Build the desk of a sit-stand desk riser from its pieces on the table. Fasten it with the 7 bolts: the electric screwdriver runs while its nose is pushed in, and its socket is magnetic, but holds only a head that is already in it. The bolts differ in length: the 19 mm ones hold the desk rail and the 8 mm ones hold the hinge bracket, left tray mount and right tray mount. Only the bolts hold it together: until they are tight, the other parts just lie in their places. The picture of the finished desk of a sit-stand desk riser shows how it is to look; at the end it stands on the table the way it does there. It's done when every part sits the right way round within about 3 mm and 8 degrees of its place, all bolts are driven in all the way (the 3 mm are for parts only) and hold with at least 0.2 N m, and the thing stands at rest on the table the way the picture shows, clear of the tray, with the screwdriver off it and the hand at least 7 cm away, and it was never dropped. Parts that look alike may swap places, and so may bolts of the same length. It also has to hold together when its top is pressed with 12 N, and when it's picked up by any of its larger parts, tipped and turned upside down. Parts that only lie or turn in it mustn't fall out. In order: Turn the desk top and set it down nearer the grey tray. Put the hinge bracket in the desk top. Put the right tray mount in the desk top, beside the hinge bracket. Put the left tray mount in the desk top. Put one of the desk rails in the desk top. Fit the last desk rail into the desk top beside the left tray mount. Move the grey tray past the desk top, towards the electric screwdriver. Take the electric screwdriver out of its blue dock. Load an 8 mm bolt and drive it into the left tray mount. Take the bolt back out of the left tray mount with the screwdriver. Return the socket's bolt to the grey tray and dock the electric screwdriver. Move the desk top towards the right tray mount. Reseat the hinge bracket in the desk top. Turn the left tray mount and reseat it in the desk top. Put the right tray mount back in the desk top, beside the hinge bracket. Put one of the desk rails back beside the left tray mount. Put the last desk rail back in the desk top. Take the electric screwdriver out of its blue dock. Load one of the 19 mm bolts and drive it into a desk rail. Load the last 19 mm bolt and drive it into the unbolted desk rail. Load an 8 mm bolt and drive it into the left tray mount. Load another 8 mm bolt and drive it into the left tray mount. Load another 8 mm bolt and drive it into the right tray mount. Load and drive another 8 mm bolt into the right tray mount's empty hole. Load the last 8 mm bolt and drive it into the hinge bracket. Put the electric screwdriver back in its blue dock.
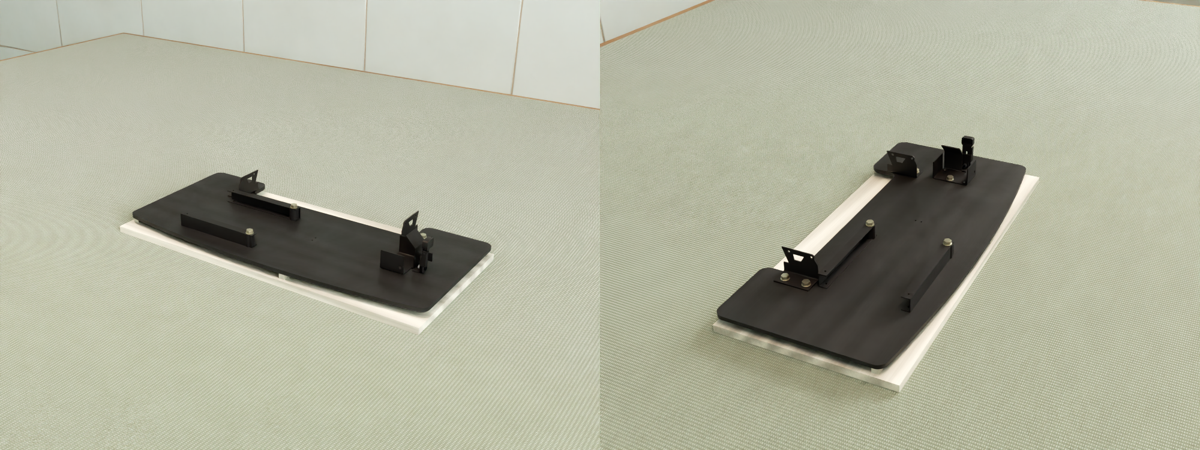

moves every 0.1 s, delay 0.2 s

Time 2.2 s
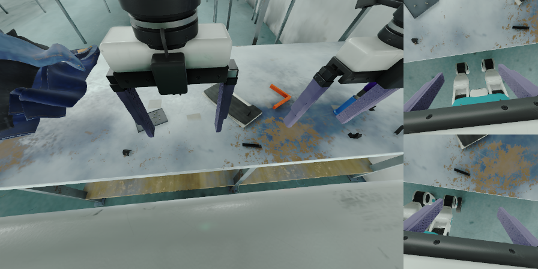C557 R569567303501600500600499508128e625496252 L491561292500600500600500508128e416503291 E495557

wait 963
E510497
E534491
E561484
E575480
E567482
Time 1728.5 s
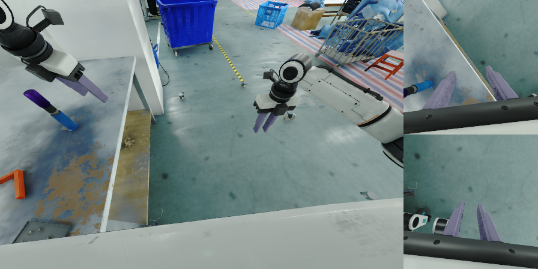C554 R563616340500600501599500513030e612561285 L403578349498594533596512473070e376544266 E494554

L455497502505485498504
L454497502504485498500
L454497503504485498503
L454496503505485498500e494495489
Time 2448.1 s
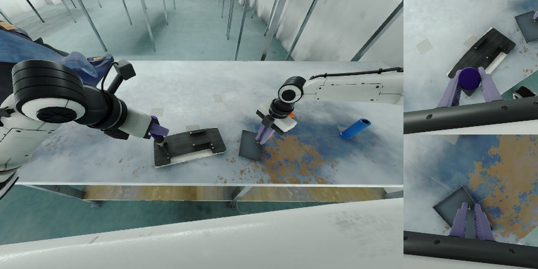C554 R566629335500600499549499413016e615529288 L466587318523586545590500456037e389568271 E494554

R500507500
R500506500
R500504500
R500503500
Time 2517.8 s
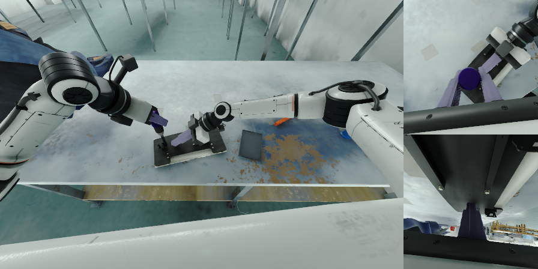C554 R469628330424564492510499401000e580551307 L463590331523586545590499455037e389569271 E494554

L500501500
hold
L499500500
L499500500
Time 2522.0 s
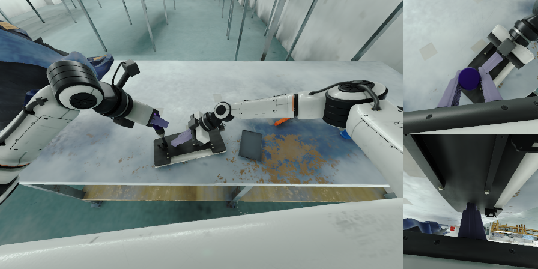C554 R469628330424564492510499401000e580551307 L463594331523586545590499456037e389570270 E494554

hold
L499505500
hold
L500505500
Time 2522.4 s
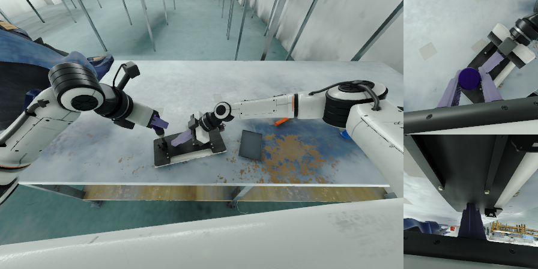C554 R469628330424564492510499401000e580551307 L463594331523586545590499455037e389571269 E494554

L500505500
L499506500
hold
hold
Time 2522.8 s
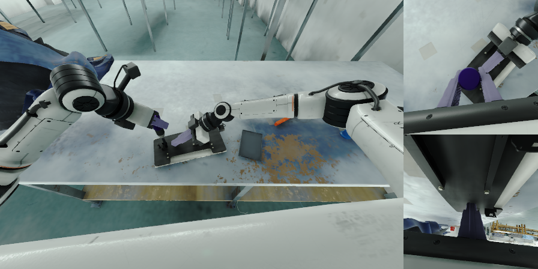C554 R469628330424564492510499401000e580551307 L463595331523586545590499455037e389571269 E494554

L500506500
hold
hold
hold
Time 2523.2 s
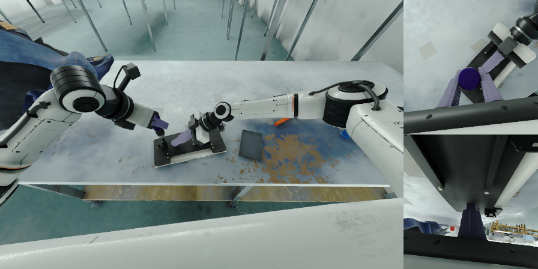C554 R469628331424564492510499401000e580551307 L463595331523586545590499455037e389571269 E494554

L499506500
hold
hold
hold
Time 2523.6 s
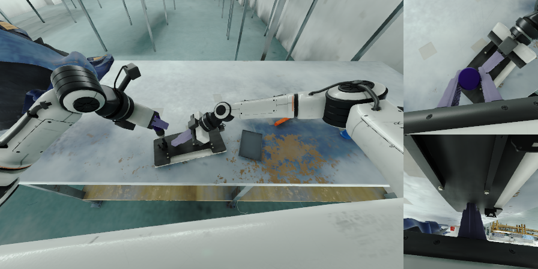C554 R469628330424564492510499401000e580551307 L463595331523586545590499455037e389571269 E494554

hold
hold
L500506500
hold
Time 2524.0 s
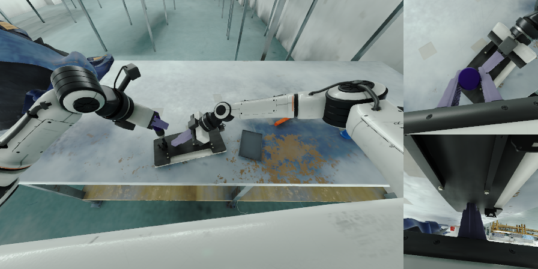C554 R469628330424564492510499401000e580551307 L463595331523586545590499455037e388571269 E494554

hold
L499506500
hold
hold
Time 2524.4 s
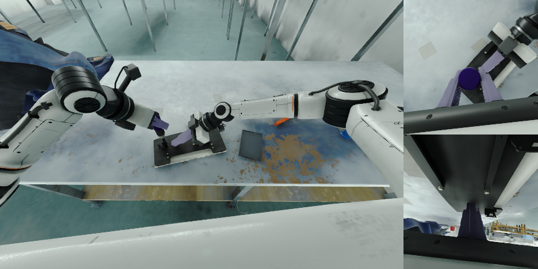C554 R469628330424564492510499401000e580551307 L463595331523586545590500455037e389571269 E494554

hold
hold
L499506500
hold
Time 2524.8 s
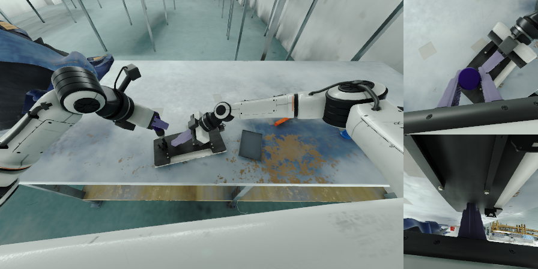C554 R469628330424564492510499401000e580551307 L463596331523586545590499455037e388571269 E494554

hold
L500506500
hold
hold
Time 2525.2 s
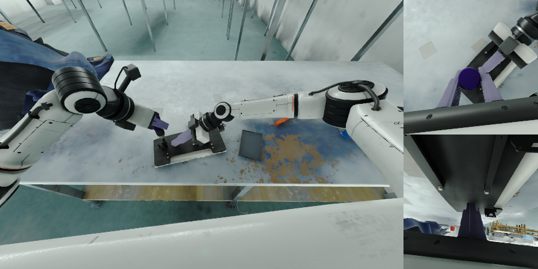C554 R469628330424564492510499401000e580551307 L463596331523586546590499456037e389571269 E494554

L499507500
L499506500
hold
hold
hold
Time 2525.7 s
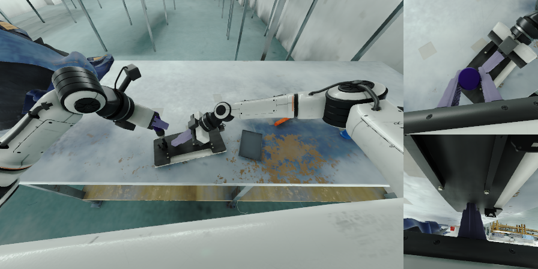C554 R469628330424564492510499401000e580551307 L463596331523586545590499456037e388571269 E494554

hold
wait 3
Le510516495
hold
hold
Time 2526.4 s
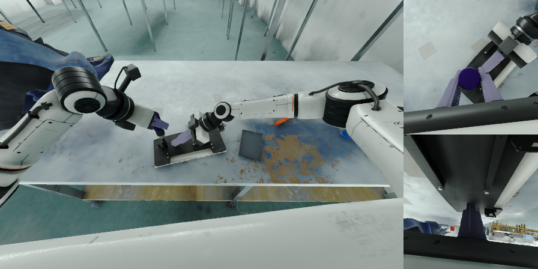C554 R469628330424564492510499401000e580551307 L463596331523586545590499455037e388571269 E494554

hold
L500504501
L500501501
L500499500
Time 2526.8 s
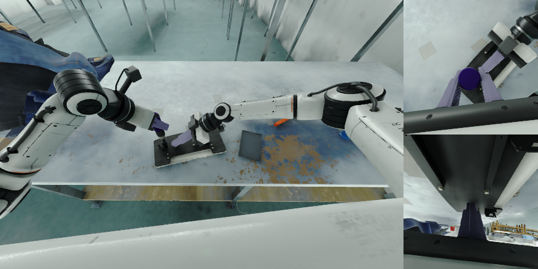C554 R469629331424564492510499401000e580552307 L463597331523586545590499455037e391576268 E494554

L499497500
L500494500
L500491500
R502503499500500499500 L499487499
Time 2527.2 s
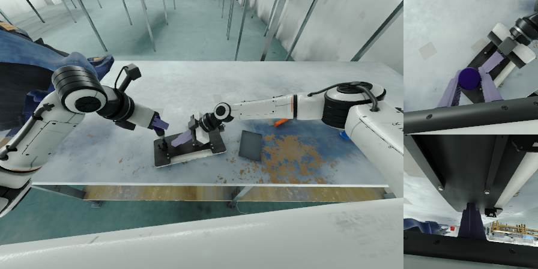C554 R469628330424564492510499401000e580552307 L463596331523586545590499455037e391575268 E494554

L500487500
L500488500
L500490500
L500491500
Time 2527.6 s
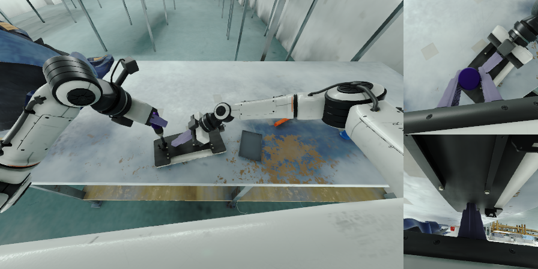C554 R469628330424564492510499401000e580552307 L463591331523587545590500455037e392573270 E494554

L501493500
L501496501
hold
hold
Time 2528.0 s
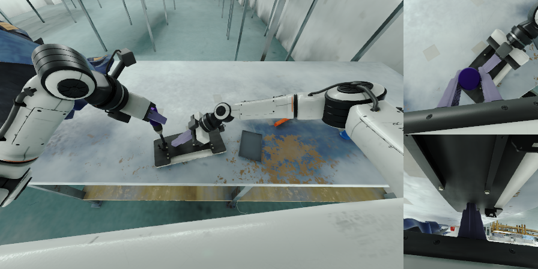C554 R469628330424564492510499401000e580552307 L463588331523587545590500455037e393572272 E494554

hold
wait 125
R501500499 L499497500
R501490499 L499489500
R505479500500500500514 L497479500e494482507
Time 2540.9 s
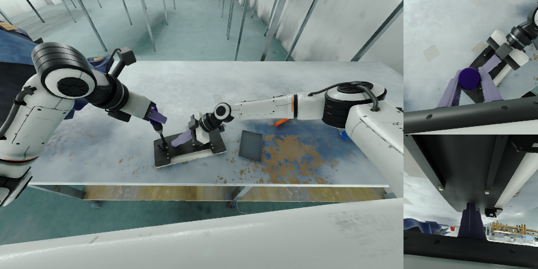C554 R469628330424564492510499401000e580552307 L463588331523586545590500455037e393571272 E494554

R518473500500500500507 L491471500e485468505
R532474499500500500518 L481468503e479465499
R540478500 L471473505
R544483500500500500517 L464480506
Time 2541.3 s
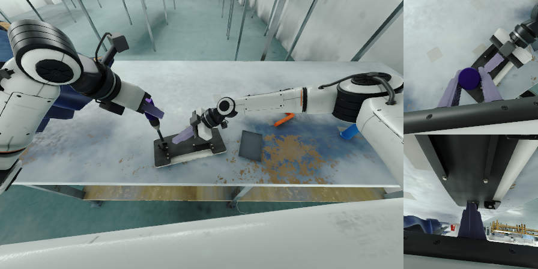C554 R471623330424564492510499401000e585546306 L462581331523586545589500455037e390564274 E494554

R545485501e536491481 L461484506
R546486502499499500513 L461485506e482491482
R546487501 L463485506
R546487501500499500514 L467486506
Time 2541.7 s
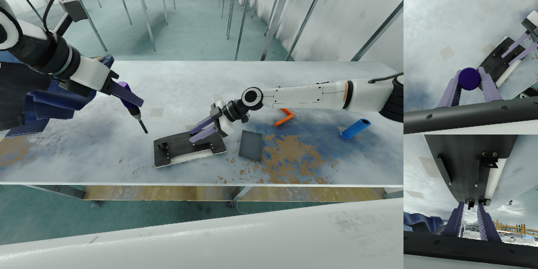C554 R489613330424565493509500400031e602540299 L449571333523586545589499455037e381556269 E494554

R546487500 L476490504
R546485501 L484493503
R547484502
R547484503 L498498500
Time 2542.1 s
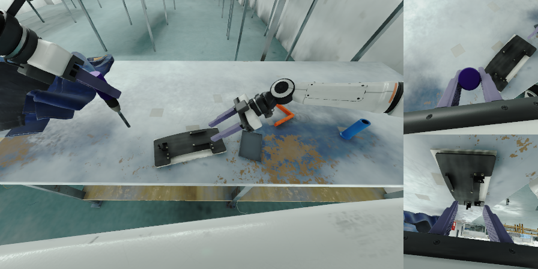C554 R512607331424564492510500401058e615538288 L432564336523586545589499455037e376552264 E494554

R546484502e516493478
R541486501499500500505
R531491501
R521495501
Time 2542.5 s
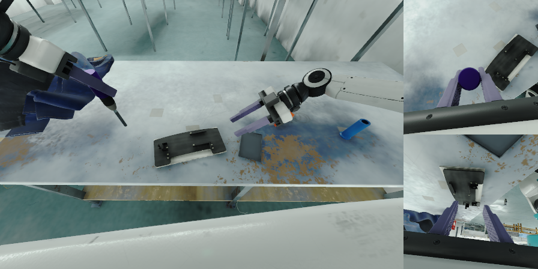C554 R533600331424564492510500401058e624537277 L430564337523586545590499455037e376552263 E494554

R510496501
R502499500500500500497 L500499500
hold
hold
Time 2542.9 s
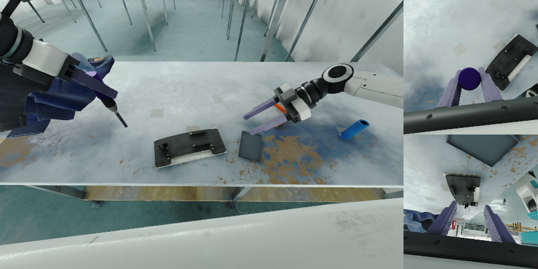C554 R543598332424564492510499401063e627537272 L430565337523587545590500455037e376553262 E494554

R500500500500500500507
hold
hold
hold
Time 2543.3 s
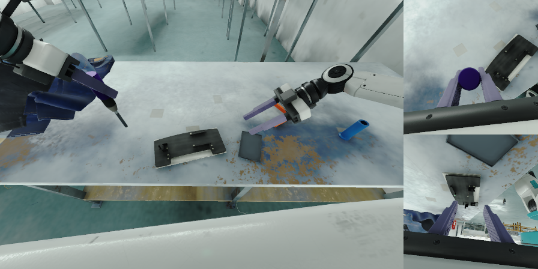C554 R543598332424564492510499401060e627537272 L430565337523586545590500456037e376553262 E494554

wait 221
L501499500 B500500498
R503500499 L503499501500501500500 B500500493
R507500498500501500500 L507499503500502500500 B500500486
R510500496500503500500 L510499505500502500500 B500500480
R510500495500503500500 L511499506500502500500 B500500474
R510500496500502500500 L511499506501503500500 B500500468
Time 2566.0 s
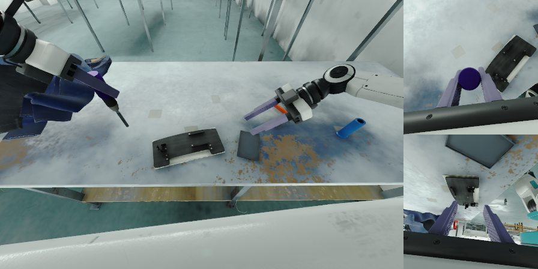C554 R544598331424564492509499400060e628537271 L432565337524586544589499454037e377553264 E494554

R511500496500502500500 L511499506501503500500 B500500463
R511500496500503500500 L512498506500502500500 B500500457
R510500496500503500500 L511498505500502500500 B500500452
R510500495500502500500 L511499505500502500500 B500500447
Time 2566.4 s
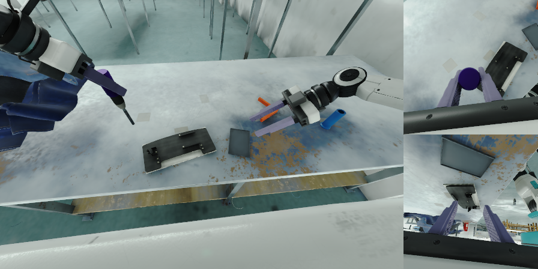C554 R549598329424564495505499400060e630537266 L437565340525586544587499451037e379553268 E494554

R509500495500502500500 L510499504500502500500 B500500443
R508500496500502500500 L510499504501502500500 B500500438
R508500496500502500500 L509499504501502500500 B500500434
R508500496500502500500 L509499503500502500500 B500500430
